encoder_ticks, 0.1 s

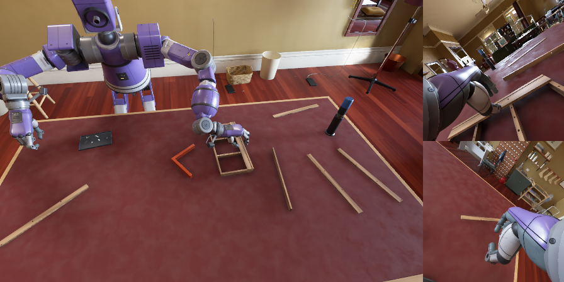R joints 95 71 -49 122 63 -82 46, 512 -279 171, -1 0 -100, 100 0 -1, 16, tips 17 25 107, 17 69 108, 6 44 74, -10 40 66. L joints -55 133 55 71 46 -92 126, 577 525 51, 1 44 -90, -1 -90 -44, 26, tips 15 -26 125, 24 -68 126, 6 -67 125, -10 -41 66. Torso joints 323. Base. Camera 1202 222 789, -66 17 -73, 23 97 2
3132,2851,1485,3438,2760,1120,2576,16,17,25,107,17,69,108,6,44,74,-10,40,66,1427,3562,2679,2860,2571,1005,3479,26,15,-26,125,24,-68,126,6,-67,125,-10,-41,66,323,0,0,2048

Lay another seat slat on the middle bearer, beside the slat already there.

3132,2851,1485,3439,2760,1121,2576,16,17,25,107,17,69,108,6,44,74,-10,40,66,1485,3534,2677,2926,2574,959,3464,26,15,-26,125,24,-68,126,6,-67,125,-10,-41,66,323,0,0,2048
